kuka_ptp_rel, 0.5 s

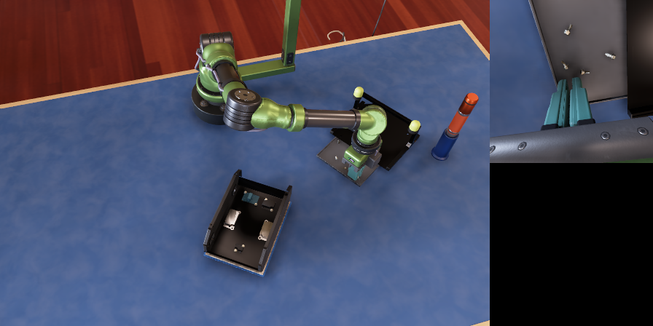R joints 7 72 77 96 -100 90 29, 349 291 17, 0 0 -100, -50 86 0, 6. Camera 962 -178 1086, -55 15 -82, 26 97 0

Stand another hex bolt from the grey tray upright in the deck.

PTP_REL {A1 0.31, A2 -0.17, A3 1.31, A4 0.08, A5 -0.42, A6 1.55, A7 -0.51}
GRIP(3.2)
